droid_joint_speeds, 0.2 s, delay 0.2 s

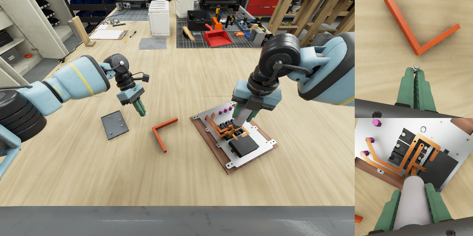R joints 118 48 -86 111 -89 94 85, 477 -219 176, 0 -1 -100, -37 -93 0, 36. L joints 106 26 -85 60 -71 90 -70, 570 151 82, -34 -34 -88, -93 27 26, 3. Torso joints 391. Base. Head 0 52. Camera 194 0 527, 61 0 -79, 0 -100 0

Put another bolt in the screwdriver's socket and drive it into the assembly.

[0.00, 0.00, 0.00, 0.00, 0.00, 0.00, 0.00, 0.82, -0.40, -0.13, 0.41, 0.08, 0.38, -0.29, -0.54, 1.00, 0.000, 0.000, 0.000, 0.00, 0.00, 0.00]
